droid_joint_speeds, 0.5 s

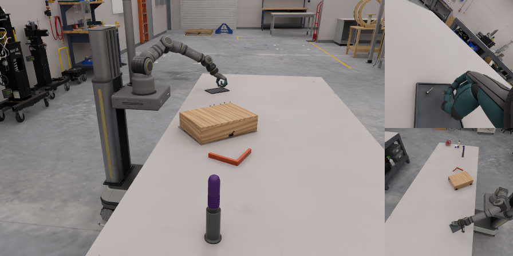R joints -77 65 -45 71 16 32 57, 490 405 21, 1 8 -100, 100 -10 0, 0, tips 15 34 90, 16 45 92, 6 37 55. Torso joints 485. Base. Camera 664 -1666 607, -17 90 -40, 98 18 -1

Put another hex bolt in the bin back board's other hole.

[0.00, -0.17, 0.05, 0.27, -0.02, -0.19, -0.18, 0.99, 0.000, 0.000, 0.000, 0.000, 0.000, 0.000, 0.000, 0.000, 0.000, 0.000, 0.000, 0.000, 0.000]
